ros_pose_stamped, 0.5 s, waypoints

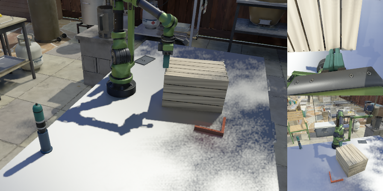R 256 -15 214, 0 0 -100, 33 -94 0, 5. Camera 542 -1176 745, -28 81 -51, 94 34 3
pose: {position: {x: 0.2559, y: -0.0154, z: 0.2142}, orientation: {x: -0.986, y: -0.167, z: 0.002, w: 0.000}}
gripper: {position: 0.0053}

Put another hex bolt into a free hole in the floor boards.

pose: {position: {x: 0.2558, y: -0.0153, z: 0.2085}, orientation: {x: -0.986, y: -0.166, z: 0.002, w: 0.000}}
gripper: {position: 0.0000}
